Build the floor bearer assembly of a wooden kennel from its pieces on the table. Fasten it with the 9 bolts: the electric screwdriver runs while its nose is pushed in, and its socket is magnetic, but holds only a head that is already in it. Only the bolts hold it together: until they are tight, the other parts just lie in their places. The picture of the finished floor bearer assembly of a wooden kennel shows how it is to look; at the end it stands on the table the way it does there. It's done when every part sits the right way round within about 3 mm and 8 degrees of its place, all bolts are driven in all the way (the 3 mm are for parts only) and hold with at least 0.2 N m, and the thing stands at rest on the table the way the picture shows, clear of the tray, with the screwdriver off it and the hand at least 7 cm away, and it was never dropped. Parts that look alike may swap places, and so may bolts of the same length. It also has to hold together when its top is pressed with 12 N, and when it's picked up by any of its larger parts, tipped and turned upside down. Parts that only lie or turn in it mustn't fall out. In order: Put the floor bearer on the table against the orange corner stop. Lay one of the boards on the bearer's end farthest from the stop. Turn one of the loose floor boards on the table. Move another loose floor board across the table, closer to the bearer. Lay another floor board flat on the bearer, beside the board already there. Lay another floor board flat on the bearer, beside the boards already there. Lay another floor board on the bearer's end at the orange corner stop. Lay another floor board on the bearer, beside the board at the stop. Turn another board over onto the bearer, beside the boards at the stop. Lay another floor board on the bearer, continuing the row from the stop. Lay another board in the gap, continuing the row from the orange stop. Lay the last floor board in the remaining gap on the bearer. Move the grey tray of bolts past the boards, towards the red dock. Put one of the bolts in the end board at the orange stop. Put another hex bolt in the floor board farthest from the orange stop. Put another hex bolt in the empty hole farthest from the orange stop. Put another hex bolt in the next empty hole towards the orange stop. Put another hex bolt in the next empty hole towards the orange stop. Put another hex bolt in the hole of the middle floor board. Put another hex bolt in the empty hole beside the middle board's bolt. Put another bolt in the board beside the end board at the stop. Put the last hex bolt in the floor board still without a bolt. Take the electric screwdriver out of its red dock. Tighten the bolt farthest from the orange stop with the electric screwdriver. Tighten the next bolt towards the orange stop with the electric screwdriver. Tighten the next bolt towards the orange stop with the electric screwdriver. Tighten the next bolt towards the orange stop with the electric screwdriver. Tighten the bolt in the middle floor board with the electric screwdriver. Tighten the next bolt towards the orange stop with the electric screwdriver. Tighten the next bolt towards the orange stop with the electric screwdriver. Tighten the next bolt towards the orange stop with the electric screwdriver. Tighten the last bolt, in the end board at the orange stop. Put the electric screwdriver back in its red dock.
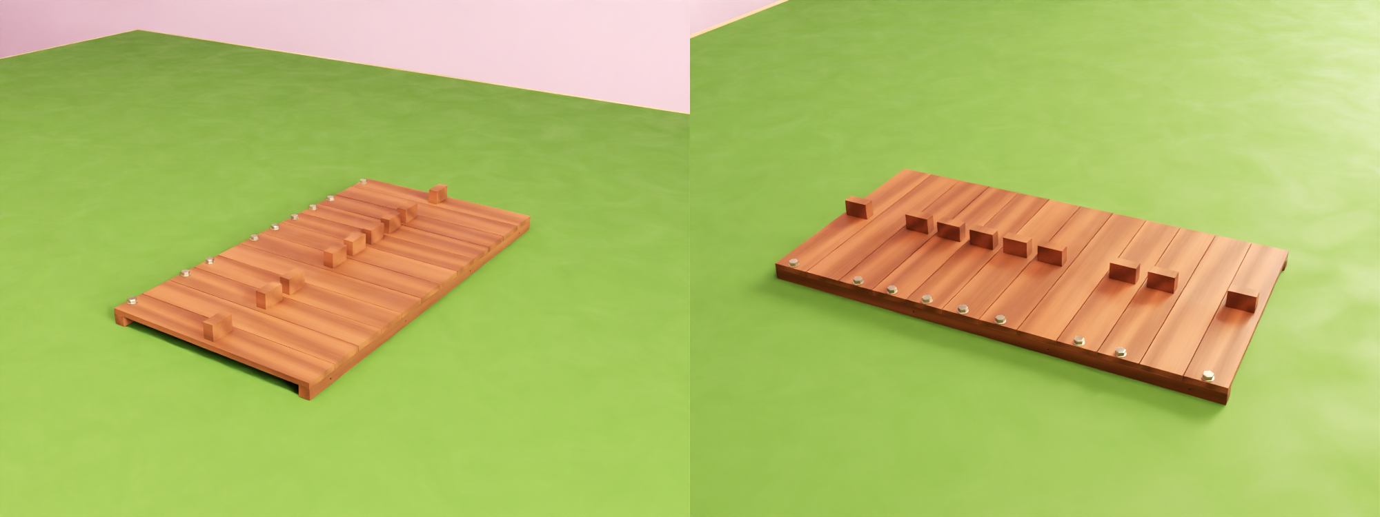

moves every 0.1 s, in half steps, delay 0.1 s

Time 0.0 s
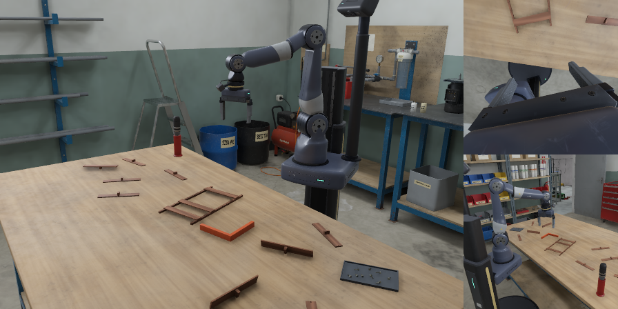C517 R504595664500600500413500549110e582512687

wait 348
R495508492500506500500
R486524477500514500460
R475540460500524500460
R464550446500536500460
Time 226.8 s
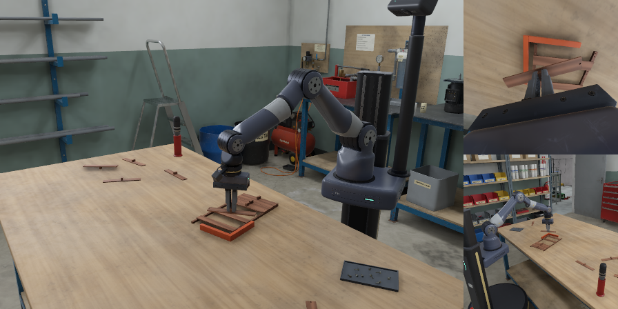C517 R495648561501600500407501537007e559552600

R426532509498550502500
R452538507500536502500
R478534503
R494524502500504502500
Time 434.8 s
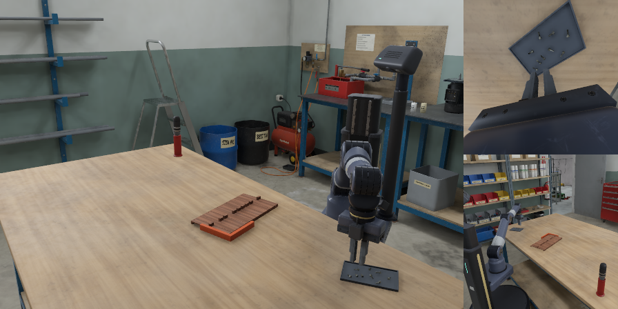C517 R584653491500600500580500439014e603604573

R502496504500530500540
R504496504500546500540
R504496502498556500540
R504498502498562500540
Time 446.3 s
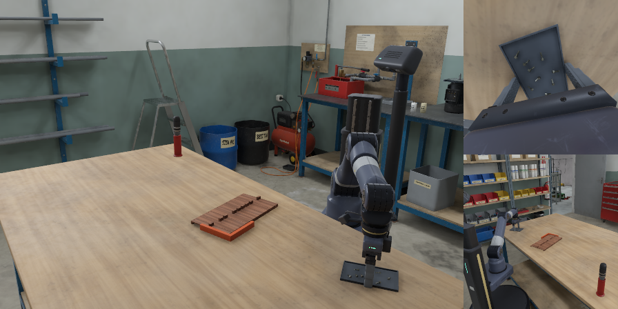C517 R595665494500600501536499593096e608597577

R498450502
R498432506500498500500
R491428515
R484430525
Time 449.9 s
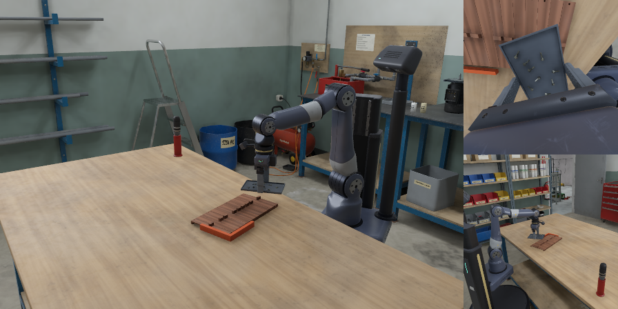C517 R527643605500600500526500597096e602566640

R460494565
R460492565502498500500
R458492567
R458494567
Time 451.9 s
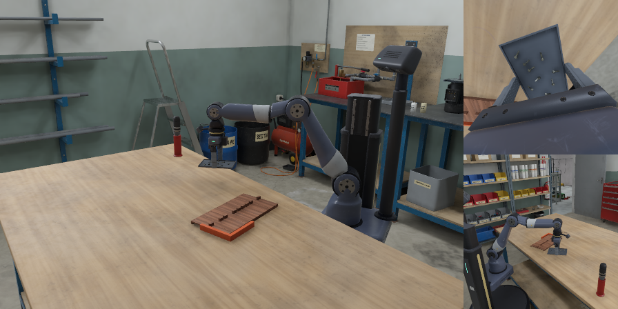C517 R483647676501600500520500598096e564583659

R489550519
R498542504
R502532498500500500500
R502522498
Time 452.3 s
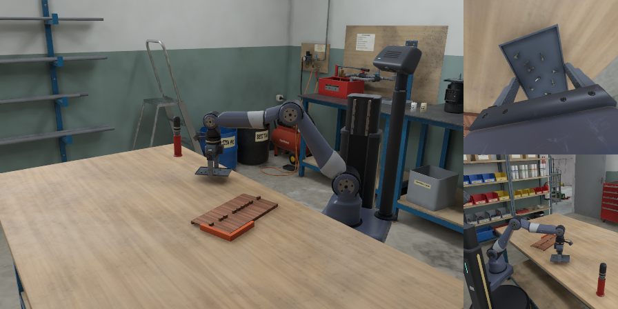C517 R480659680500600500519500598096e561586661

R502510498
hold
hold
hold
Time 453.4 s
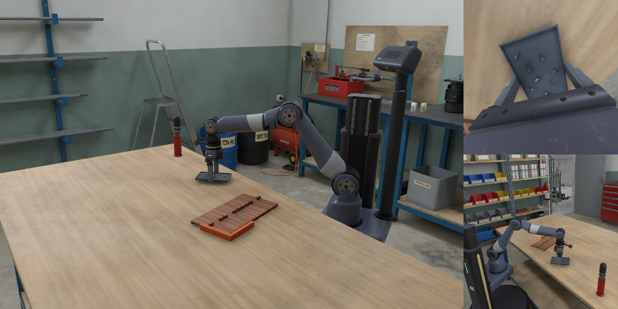C517 R480663680501600500519500598096e560586661

R500498498
R500498500
R502498498
R502498498
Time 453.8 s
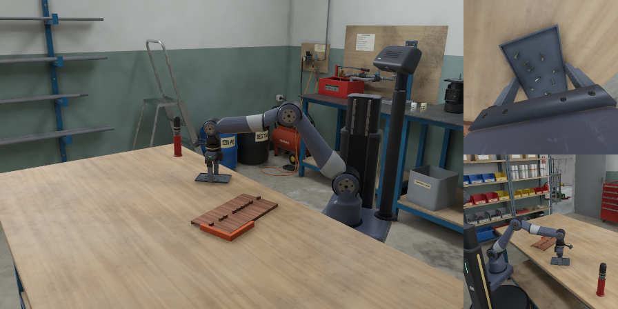C517 R480664680501600500519500598096e560587661

R502496498
R502496500
R502498500
R502498502
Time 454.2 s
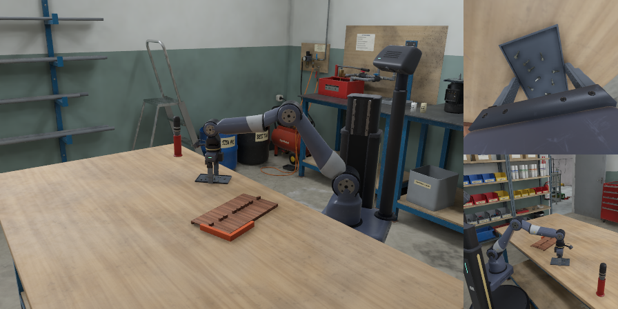C517 R480665680500600500519500598096e560587661

R502492500
hold
hold
hold
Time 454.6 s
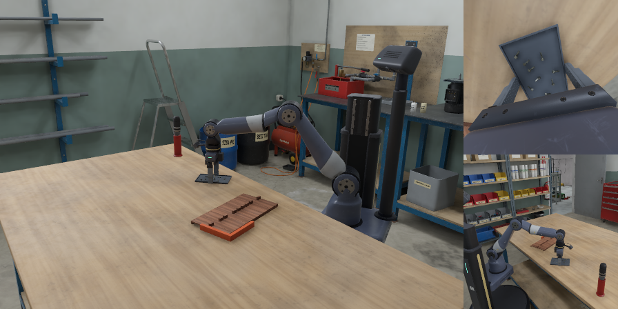C517 R480665680501600500519500598096e560587661

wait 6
R502498500500500500514
hold
hold
R502502500
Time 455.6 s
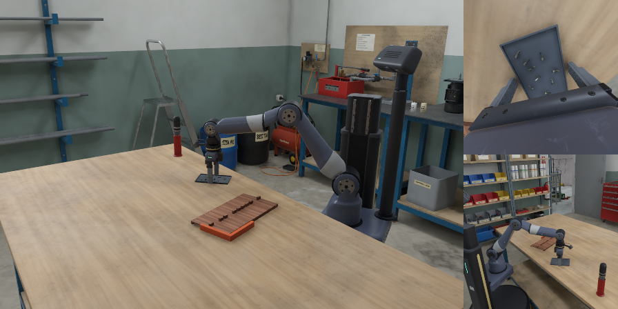C517 R480665680500600500519500598110e560587661

R502500500
R502496498
R500490498
R500484500
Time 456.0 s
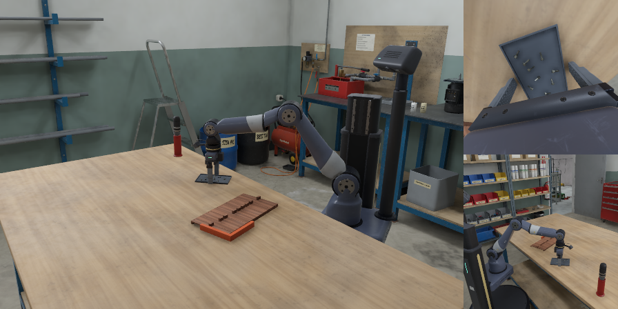C517 R480664680501600500519500598110e560587661

R502480502
R504476500
R504478500
R502482498
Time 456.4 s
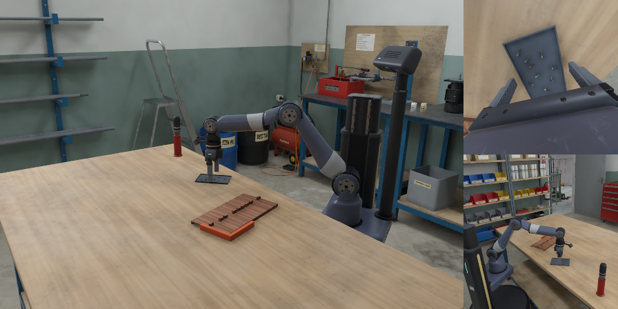C517 R481660680501600500519500598110e561586661

R502488498
hold
R502498500
hold
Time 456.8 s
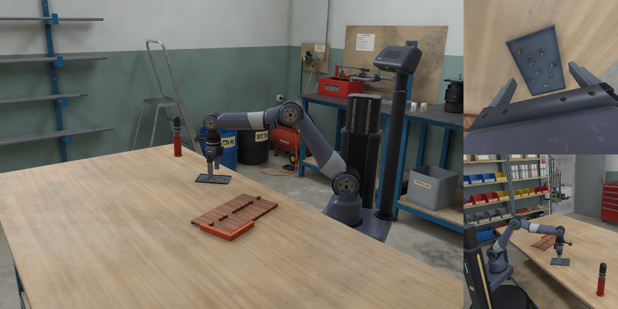C517 R481658680501600500519500598110e561585661

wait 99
B499499500
B496492500
R500498500 B490481500
B483470500
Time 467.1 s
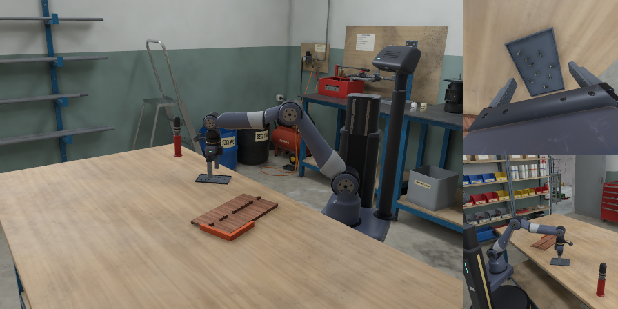C517 R478658683500600500519500598110e559585664

B477460500
B473453501
B472450501
B471448500
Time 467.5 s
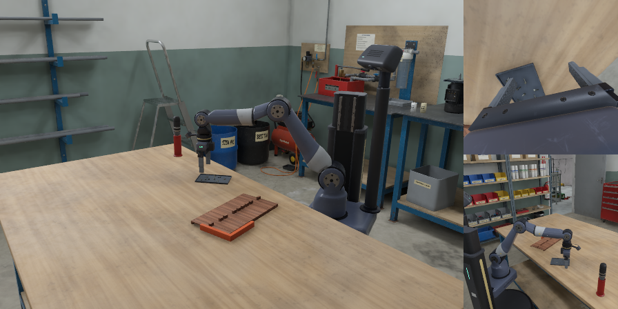C517 R466658702501600500519500598110e547586683

B470447500
B472451500
B476457500
B481467500
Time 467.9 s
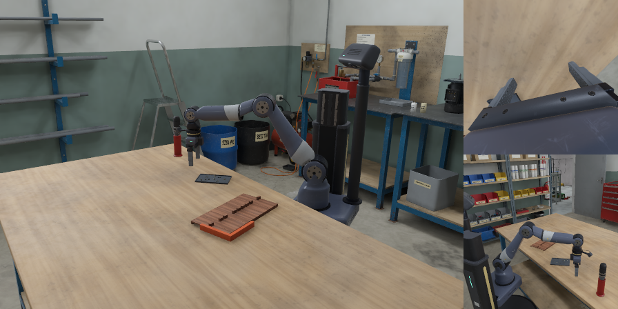C517 R453658723501600500519500598110e534586704

B486476500
B493488500
hold
hold
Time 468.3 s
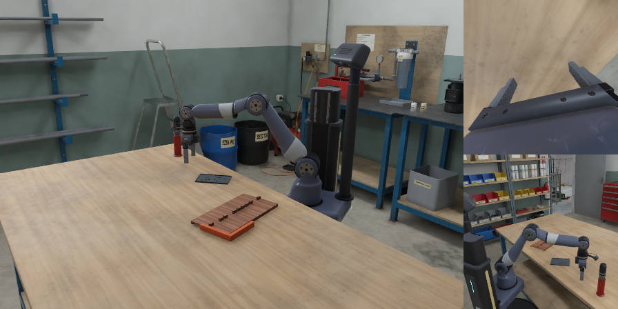C517 R449658729501600500519500598110e530585710

hold
hold
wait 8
R502496498
R504482494
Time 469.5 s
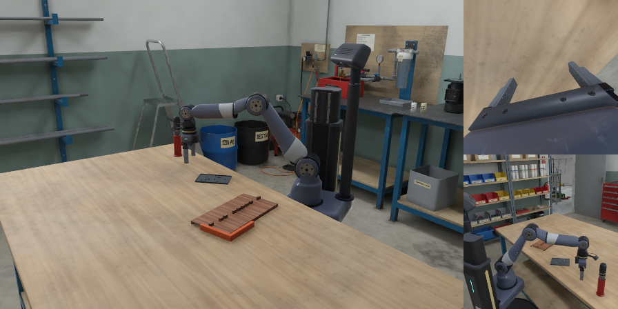C517 R449658729501600500519500598110e530585710

R509466485498504498460
R526466462485516491460
R542476437471530484460
R549484425465540478460
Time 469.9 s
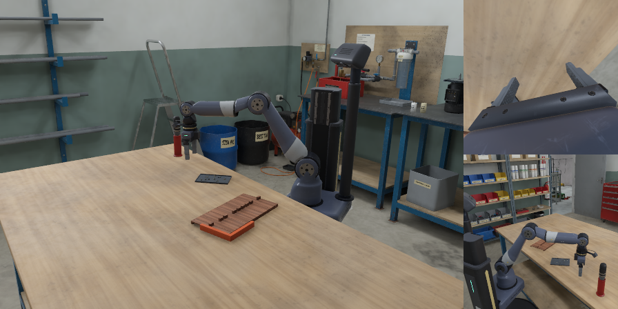C517 R453652723505600492527507596091e533583709

R553490424462544472460
R551494425462546466460
R545496425463544462460
R545498425465544460460
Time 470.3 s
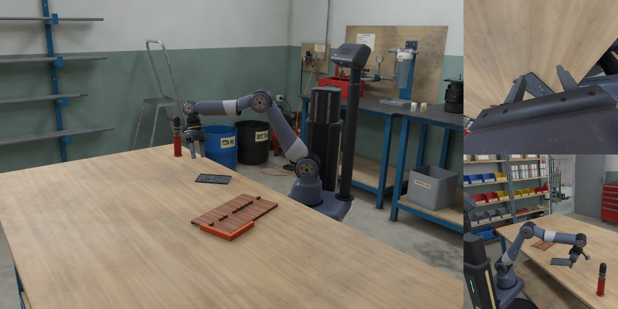C517 R464650707518591462560521577055e534582710

R545500427465542458461
R547502423465540454500
R547506419469536454500
R541512427473530460500
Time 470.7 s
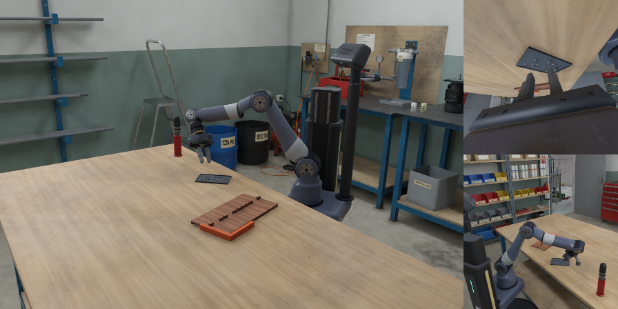C517 R473650690528570434586513550019e535582710

R532520444478524467500
R518526469487514479500
R507526488
R502516496
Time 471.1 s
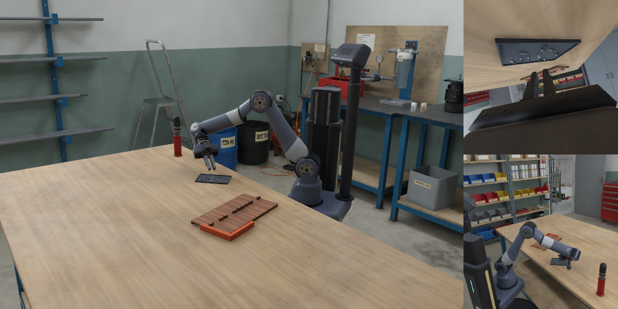C517 R479655680530554422593500536012e533583709

hold
hold
hold
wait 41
R504502498
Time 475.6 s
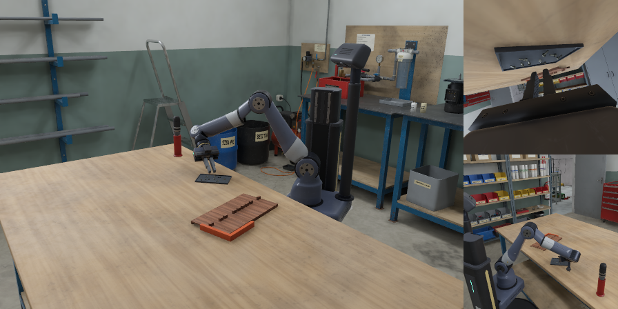C517 R479656680530554422593500536012e533583709

R506508496500498500500
R508514493
R507516491502498502500
R507512491502498502500
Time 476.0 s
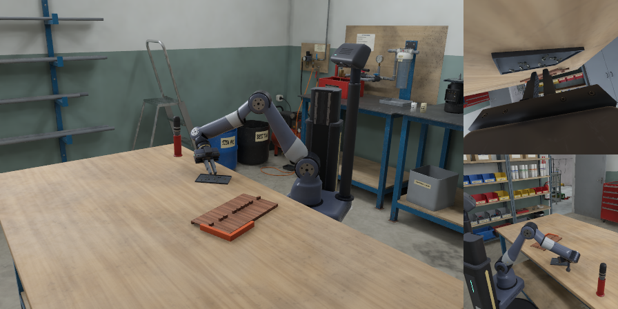C517 R480659679531555422593500537012e533583709

R506508494
R504508496500498500500
R504508496
R502506496
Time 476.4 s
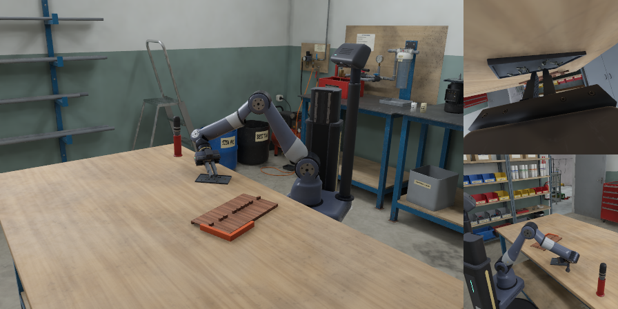C517 R481661677532555423592500539012e532584708

hold
R500502500
R502504500
hold
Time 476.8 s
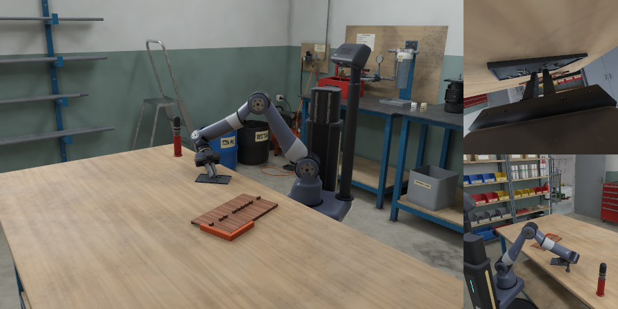C517 R481662677532555423592500539012e532584708

R502500502
R502500502500498500497
hold
hold
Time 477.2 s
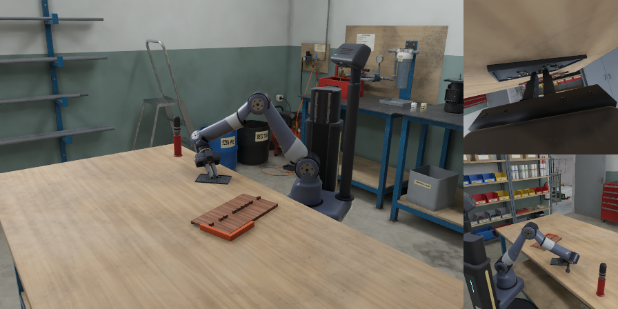C517 R481662677533555423592500539012e531584708

hold
hold
hold
R500500500500500502497
hold
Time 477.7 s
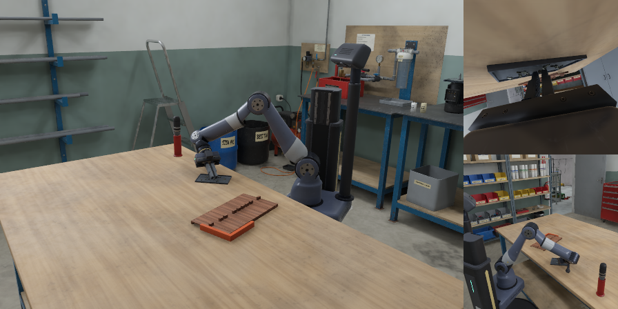C517 R481662677533555423592500539007e532584708

hold
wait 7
R502498500
R502482500
R502460498500498502500
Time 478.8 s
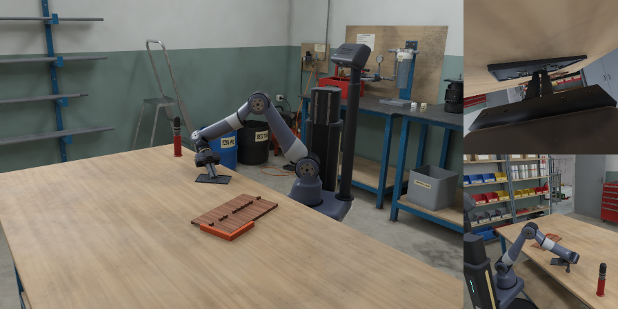C517 R481661677532555423592501539006e532584708

R499440484499486516500
R498432464498470530500
R496446440497460540500
R497464420497454546500
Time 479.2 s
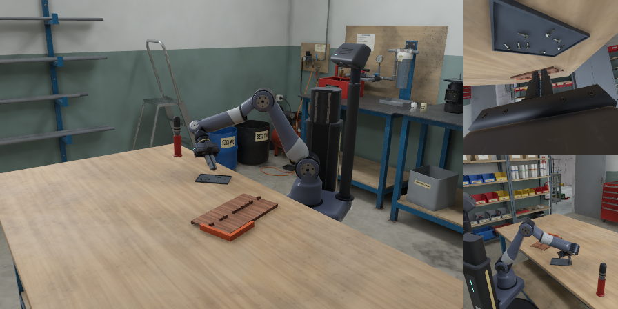C517 R480648670535561429580519556006e537579703

R494484414495450546500
R493496416493448545500
R493502416493448545500
R495502420493448545500
